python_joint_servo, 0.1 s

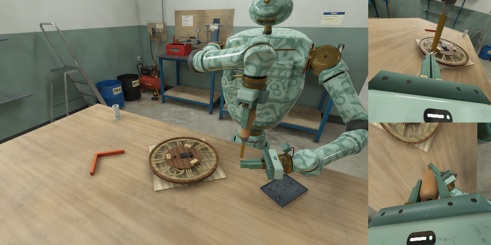R joints 101 -4 -76 62 131 -129 32, 527 58 275, 0 0 -100, -99 15 0, 35. L joints 39 40 -52 92 -58 35 -98, 526 68 100, 35 -92 -16, -94 -35 0, 2. Torso joints 285. Base. Camera 1099 160 578, -75 -45 -49, -51 86 -1
right.servo_j([1.764, -0.078, -1.319, 1.091, 2.294, -2.259, 0.553])
right.gripper.move(0.035)
left.servo_j([0.674, 0.691, -0.913, 1.598, -1.008, 0.610, -1.704])
left.gripper.move(0.002)
torso.move(0.285)
base.move(0.000, 0.000, 0.000)

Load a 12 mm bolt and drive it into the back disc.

right.servo_j([1.764, -0.078, -1.320, 1.092, 2.294, -2.259, 0.554])
right.gripper.move(0.024)
left.gripper.move(0.000)
